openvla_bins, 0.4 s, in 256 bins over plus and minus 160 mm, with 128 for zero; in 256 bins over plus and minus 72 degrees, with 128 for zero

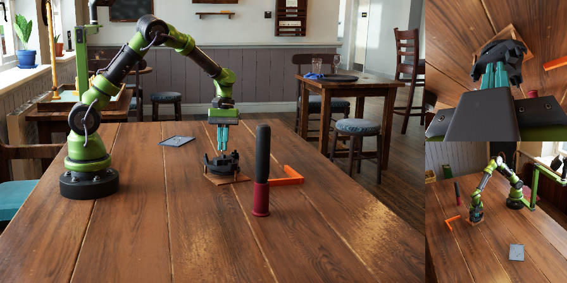R 32 17 1482, -4 100 -5, 100 3 -9, 5. Camera 489, 0 -97 -26

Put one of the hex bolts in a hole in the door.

129 132 128 128 128 128 1
